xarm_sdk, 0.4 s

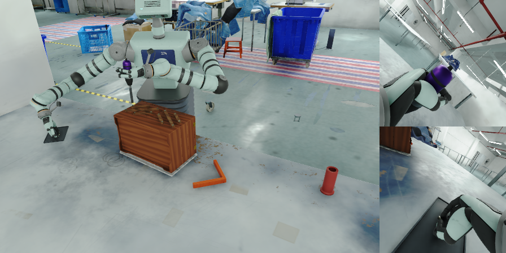R 502 -471 0, -10 32 -94, 95 32 1, 3, tips 15 28 89, 15 51 91, 5 36 62. L 549 -80 368, 1 -100 8, -100 -1 4, 0, tips 11 -38 97, 17 -26 97, 5 -37 69. Base. Camera 1683 390 750, -86 -13 -49, -13 99 -4
right.set_servo_cartesian([502.2, -470.6, -0.4, 179.4, -19.9, 108.9])
right.set_gripper_position(29)
right.move_thumb(15.2, 28.4, 89.3)
right.move_index(15.0, 51.4, 90.8)
right.move_middle(5.4, 36.3, 62.3)
left.set_servo_cartesian([549.2, -79.8, 368.2, 22.7, -84.8, 67.7])
left.set_gripper_position(0)
left.move_thumb(11.0, -37.9, 96.8)
left.move_index(17.1, -26.3, 97.3)
left.move_middle(4.8, -36.7, 68.8)
base.move(0.0, 0.0, 0.0)

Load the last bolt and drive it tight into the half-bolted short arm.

right.set_servo_cartesian([501.5, -470.5, -5.2, 179.6, -20.0, 108.9])
right.set_gripper_position(0)
right.move_thumb(15.5, 37.3, 86.1)
right.move_index(16.7, 42.2, 87.6)
right.move_middle(5.4, 36.3, 57.8)
left.set_servo_cartesian([549.6, -80.5, 368.6, 24.0, -85.0, 66.4])
left.move_thumb(25.0, -52.8, 90.1)
left.move_index(20.9, -8.3, 82.2)
left.move_middle(5.1, -36.3, 62.0)
base.move(0.0, -0.1, 0.0)
